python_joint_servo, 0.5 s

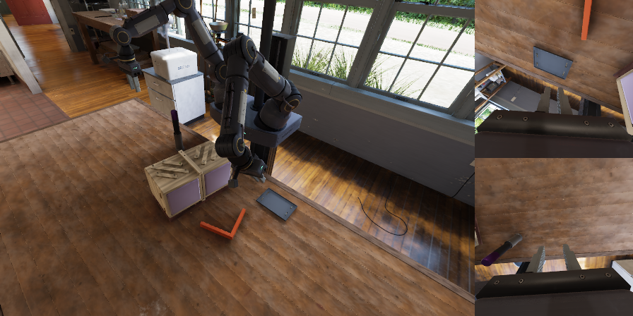R joints 20 18 3 86 -21 71 -11, 452 -400 291, 0 0 -100, 0 -100 0, 36. L joints -27 60 -60 87 6 73 -11, 415 335 157, -50 25 -83, 8 -94 -33, 13. Torso joints 535. Base. Camera 900 605 725, -59 -47 -65, -65 76 5
right.servo_j([0.348, 0.317, 0.060, 1.498, -0.371, 1.242, -0.190])
right.gripper.move(0.036)
left.servo_j([-0.470, 1.044, -1.048, 1.523, 0.108, 1.277, -0.192])
left.gripper.move(0.013)
torso.move(0.535)
base.move(0.000, 0.000, 0.000)

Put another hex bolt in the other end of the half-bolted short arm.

right.servo_j([0.348, 0.316, 0.060, 1.497, -0.371, 1.244, -0.190])
left.servo_j([-0.090, 1.288, -0.923, 1.232, -0.009, 1.464, -0.547])
